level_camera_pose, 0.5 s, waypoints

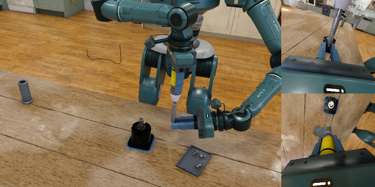R 113 420 693, 0 100 0, -14 0 99, 34. L 120 569 691, -97 20 12, 12 0 99, 16. Base. Camera 676, 1 55 84, 100 -1 0
R528605423500600500486500599034 L530642423403520512512500599016 B500500500

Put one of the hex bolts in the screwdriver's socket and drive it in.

R528604423500600500486500599022 L535643422403520512512500599016
